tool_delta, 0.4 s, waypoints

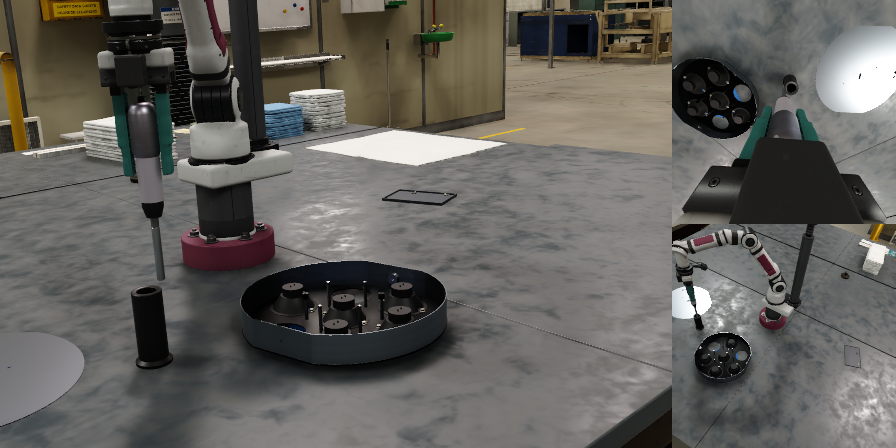R -238 174 930, 0 100 0, -100 0 -1, 35. Camera 435, -1 27 96, 100 5 0

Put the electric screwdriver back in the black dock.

R505520570499500504465
